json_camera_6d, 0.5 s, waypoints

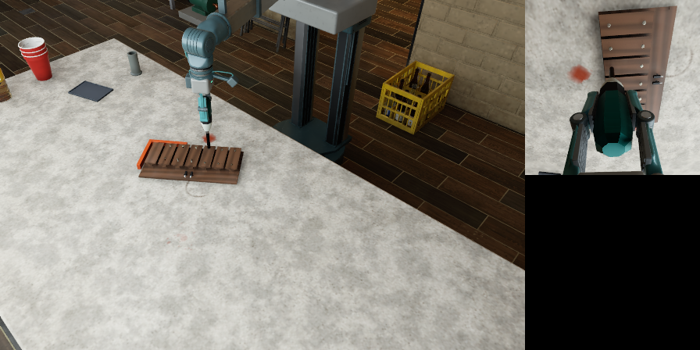R -174 -191 1339, -1 75 66, -13 66 -74, 33. Base. Camera 936, 0 -73 -68
{"arm": {"position": [-0.174, -0.191, 1.339], "rotation": [0.991, 0.092, -0.093, -0.131, 0.658, -0.741], "gripper": 0.033}, "base": [0.000, 0.000, 0.000]}

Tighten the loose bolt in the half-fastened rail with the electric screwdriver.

{"arm": {"position": [-0.174, -0.186, 1.343], "rotation": [0.991, 0.090, -0.096, -0.131, 0.662, -0.738], "gripper": 0.015}, "base": [0.000, 0.000, 0.000]}
